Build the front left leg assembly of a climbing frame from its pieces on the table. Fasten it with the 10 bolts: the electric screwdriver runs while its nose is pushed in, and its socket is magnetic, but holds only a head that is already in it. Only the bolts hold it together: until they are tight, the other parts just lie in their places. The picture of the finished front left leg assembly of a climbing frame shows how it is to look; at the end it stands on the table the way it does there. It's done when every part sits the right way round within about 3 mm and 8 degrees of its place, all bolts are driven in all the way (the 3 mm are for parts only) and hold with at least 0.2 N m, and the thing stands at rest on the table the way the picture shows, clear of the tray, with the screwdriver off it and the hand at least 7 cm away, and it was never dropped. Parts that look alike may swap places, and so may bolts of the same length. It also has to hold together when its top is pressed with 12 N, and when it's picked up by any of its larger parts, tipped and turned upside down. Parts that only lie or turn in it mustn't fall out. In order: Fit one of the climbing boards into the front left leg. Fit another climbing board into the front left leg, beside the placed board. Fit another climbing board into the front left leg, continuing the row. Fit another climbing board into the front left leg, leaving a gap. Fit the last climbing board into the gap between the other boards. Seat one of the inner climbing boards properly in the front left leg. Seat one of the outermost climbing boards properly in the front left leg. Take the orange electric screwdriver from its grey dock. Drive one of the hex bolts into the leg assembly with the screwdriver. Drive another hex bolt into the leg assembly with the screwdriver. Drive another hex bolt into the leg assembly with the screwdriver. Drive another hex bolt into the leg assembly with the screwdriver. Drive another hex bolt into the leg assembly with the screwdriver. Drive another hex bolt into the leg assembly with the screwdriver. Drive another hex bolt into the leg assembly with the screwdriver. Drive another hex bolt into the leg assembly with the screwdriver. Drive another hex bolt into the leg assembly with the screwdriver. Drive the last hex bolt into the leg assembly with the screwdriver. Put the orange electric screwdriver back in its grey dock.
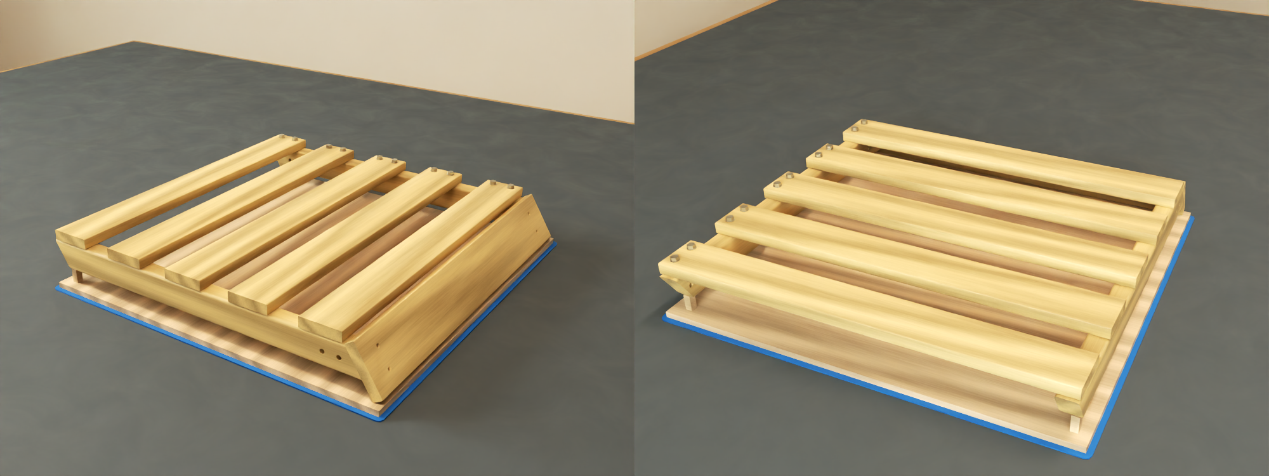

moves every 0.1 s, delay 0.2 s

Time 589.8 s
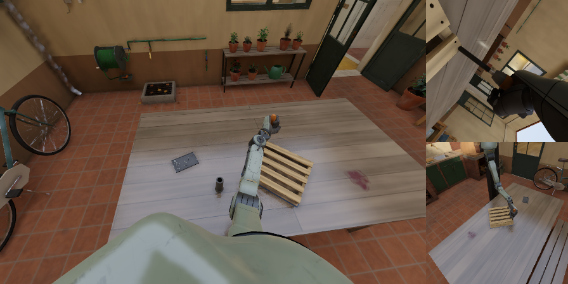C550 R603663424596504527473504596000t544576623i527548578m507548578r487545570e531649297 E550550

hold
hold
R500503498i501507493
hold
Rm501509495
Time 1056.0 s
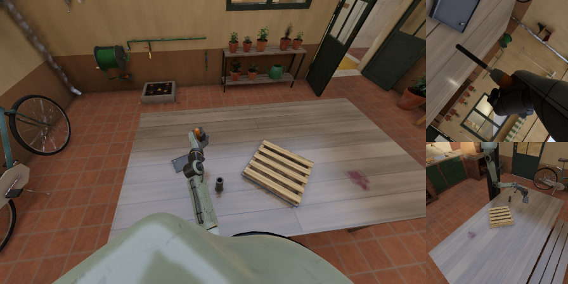C550 R489659402563505578422505562000t544576623i527549577m507548577r486545570e505666258 E550550

R451507503500489501500
R452507502500490501500
R455508502499491501500r501501498
R462508501499492501500
R473511500499494501500
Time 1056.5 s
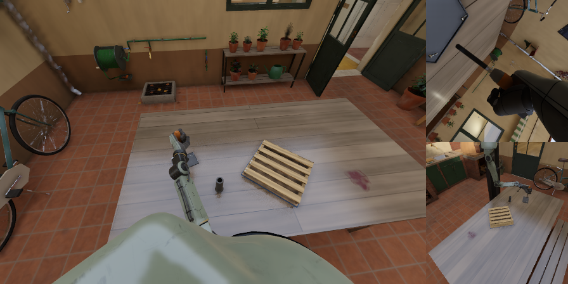C550 R464663403549505587413504549000t544576623i527549577m507548577r486545571e501665261 E550550

R483511500499496501500r500501497
R492510500
R497508500
R499505500499499500500
R500502500
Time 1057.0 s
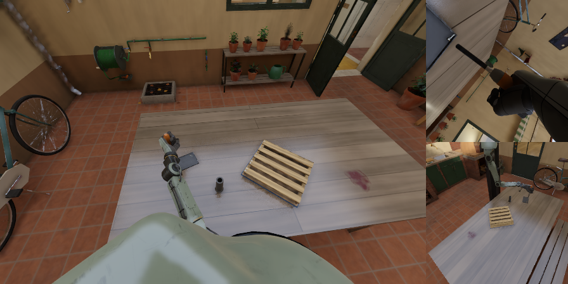C550 R450668404541505591409504541000t544576623i527549577m507548577r487545571e498664264 E550550

R500501500
R500501500
Rr499502498
hold
hold
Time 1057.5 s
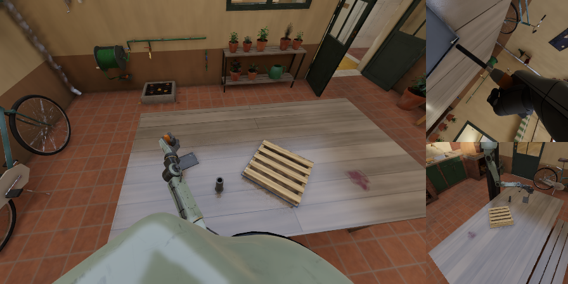C550 R450670404540505591409505540000t544576623i527549577m507548577r487545571e498664264 E550550

hold
hold
hold
hold
hold
Rr500501497
hold
hold
Ri501508494
hold
hold
hold
Rr501502498
hold
Ri501507493
hold
hold
Rr499501497
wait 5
Rm500508496
hold
hold
Rr500501498
hold
hold
Ri500507493
Rm500507496r500502498
